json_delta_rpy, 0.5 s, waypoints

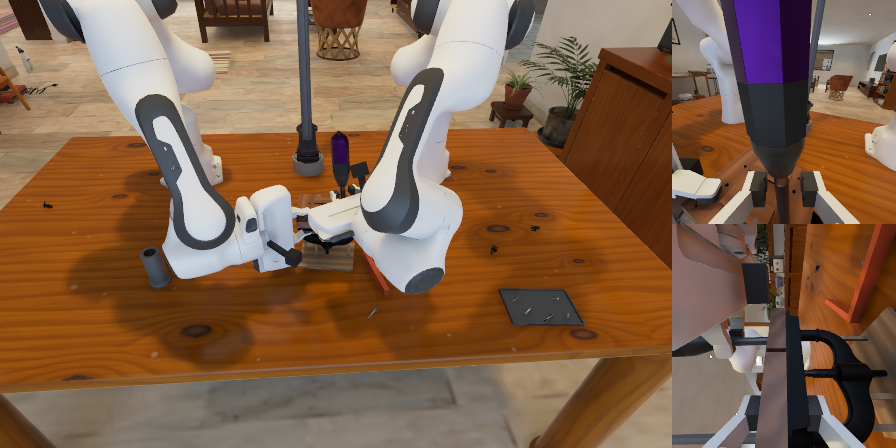R 446 -10 133, -39 92 0, 0 0 -100, 34. L 439 75 201, -93 -37 -1, -37 93 5, 28. Camera 1118 3 669, -78 6 -63, 7 100 1

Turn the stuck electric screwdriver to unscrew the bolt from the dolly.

{"right": {"position": {"x": 0.0, "y": 0.4, "z": 0.1}, "rotation": {"roll": 0.0, "pitch": -0.2, "yaw": 0.0}, "grip": 0.00}, "left": {"position": {"x": 0.8, "y": -0.3, "z": 0.8}, "rotation": {"roll": 1.0, "pitch": -0.4, "yaw": -0.2}, "grip": 0.00}}
